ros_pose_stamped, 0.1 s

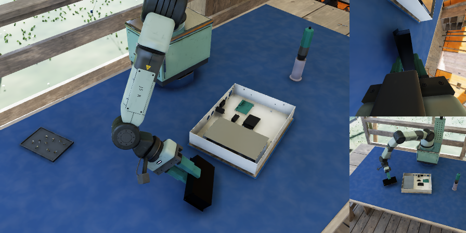R 465 -335 69, 60 48 -64, 49 41 77, 33. Camera 876 -760 830, -55 49 -68, 67 74 0
pose: {position: {x: 0.4654, y: -0.3345, z: 0.0690}, orientation: {x: 0.387, y: 0.818, z: 0.383, w: 0.184}}
gripper: {position: 0.0328}

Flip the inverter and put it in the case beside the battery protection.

pose: {position: {x: 0.4633, y: -0.3367, z: 0.0635}, orientation: {x: 0.375, y: 0.784, z: 0.445, w: 0.216}}
gripper: {position: 0.0004}
